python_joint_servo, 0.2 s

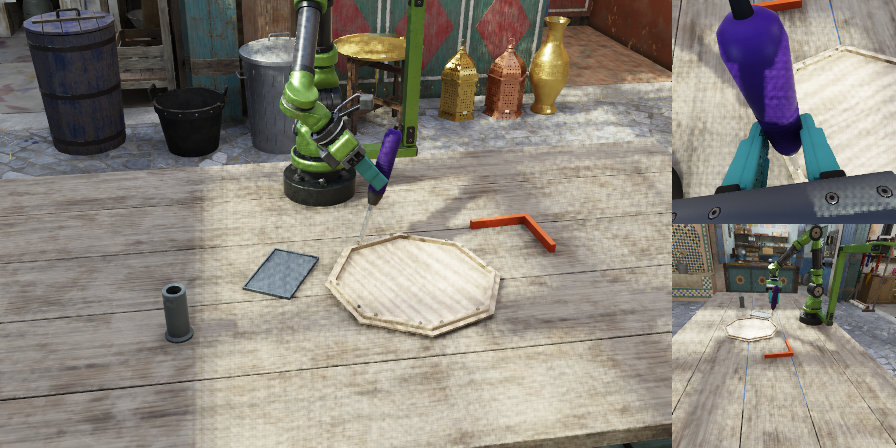R joints -7 2 -23 134 -112 -77 -117, 272 72 920, 3 67 -75, 100 5 9, 33. Camera 1481 -205 1527, -86 14 -50, 16 99 1
arm.servo_j([-0.130, 0.039, -0.404, 2.334, -1.953, -1.349, -2.049])
arm.gripper.move(0.033)

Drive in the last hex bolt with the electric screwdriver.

arm.servo_j([-0.122, 0.050, -0.409, 2.329, -1.949, -1.359, -2.058])
arm.gripper.move(0.000)
